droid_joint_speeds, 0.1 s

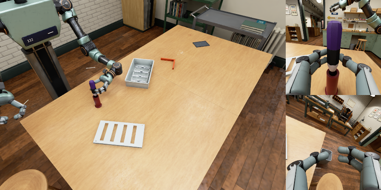R joints 30 29 106 16 -67 74, 701 -400 364, 92 -14 -36, 6 -87 49, 20, tips 0 -19 129, 12 18 131, -12 18 131. L joints 28 1 60 87 -82 -1, 595 14 150, 14 -99 -6, -99 -14 1, 24, tips 0 20 145, 12 -21 147, -12 -21 146. Torso joints 689. Base. Camera 1317 -348 877, -45 52 -72, 76 65 -1

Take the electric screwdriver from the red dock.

[0.00, 0.00, 0.00, 0.00, 0.00, 0.00, 0.85, 0.000, 0.000, 0.000, 0.000, 0.000, 0.000, 0.000, 0.000, 0.000, -0.02, 0.01, 0.50, -0.06, -0.03, 0.48, 0.92, 0.000, 0.000, 0.000, 0.000, 0.000, 0.000, 0.000, 0.000, 0.000, 0.000, 0.000, 0.000, 0.00]
